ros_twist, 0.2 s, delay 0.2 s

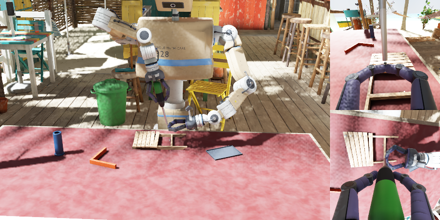R 347 -57 244, 3 24 -97, 0 97 24, 28, tips 0 -22 145, 0 23 146. L 348 -23 97, 0 -97 -25, -100 0 0, 0, tips 0 7 130, 0 -5 131. Base. Camera 1936 49 828, -93 -5 -37, -5 100 0

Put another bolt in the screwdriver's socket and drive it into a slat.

right_twist: {linear: {x: 0.001, y: 0.005, z: -0.012}, angular: {x: 0.00, y: 0.00, z: 0.00}}
right_gripper: {position: 0.013}
right_thumb: {thumb_x: 0.000, thumb_y: 0.000, thumb_z: 0.000}
right_index: {index_x: 0.000, index_y: 0.000, index_z: 0.000}
left_twist: {linear: {x: 0.000, y: 0.000, z: 0.000}, angular: {x: 0.00, y: 0.00, z: 0.00}}
left_gripper: {position: 0.000}
left_thumb: {thumb_x: 0.000, thumb_y: 0.000, thumb_z: 0.000}
left_index: {index_x: 0.000, index_y: 0.000, index_z: 0.000}
cmd_vel: {linear: {x: 0.000, y: 0.000}, angular: {z: 0.00}}
